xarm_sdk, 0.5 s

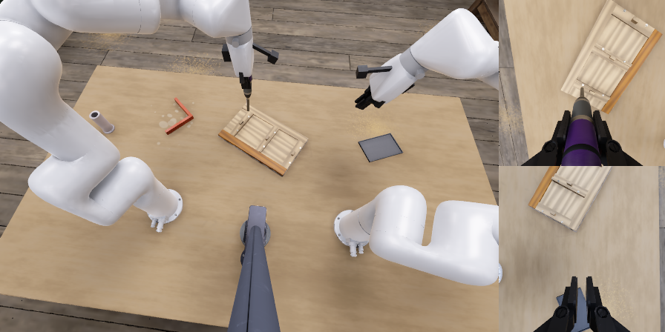R 419 -299 231, -1 35 -94, 100 1 -1, 11. L 469 86 231, 0 -12 -99, -100 0 0, 29. Camera -100 7 785, 41 5 -91, 12 -99 0
right.set_servo_cartesian([419.5, -299.0, 231.0, -179.7, -20.3, 90.2])
right.set_gripper_position(105)
left.set_servo_cartesian([469.3, 85.7, 230.5, -179.8, -7.0, -89.9])
left.set_gripper_position(279)

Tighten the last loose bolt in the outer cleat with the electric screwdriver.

right.set_servo_cartesian([419.5, -299.0, 231.1, -179.7, -20.3, 90.2])
left.set_servo_cartesian([468.2, 105.6, 218.5, -179.9, -12.8, -90.0])
left.set_gripper_position(0)
